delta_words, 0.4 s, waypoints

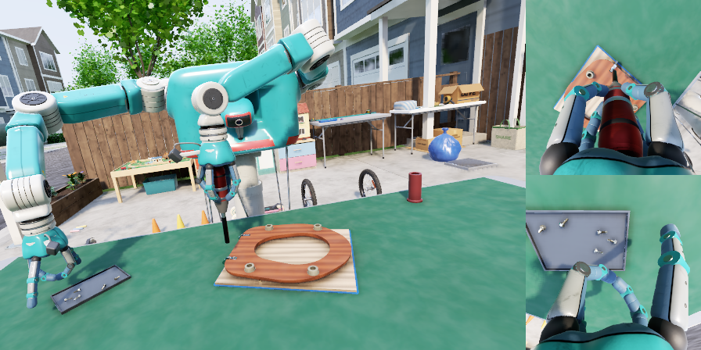R -517 338 556, 0 100 0, -100 0 -7, 0, tips 0 -4 111, 80 0 120, 0 6 111, -78 0 121. L -120 193 603, -4 100 0, -95 -4 31, 28, tips 0 24 122, 17 0 122, 0 -18 123, -24 0 122. Base. Camera 382, -3 25 97, 99 12 0

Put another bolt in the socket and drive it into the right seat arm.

R up 2 tipaway 0t500505496i495500502m500493495r502500501 L up 1 close 15t501470481i464504472m502536473r541503468 B500500500
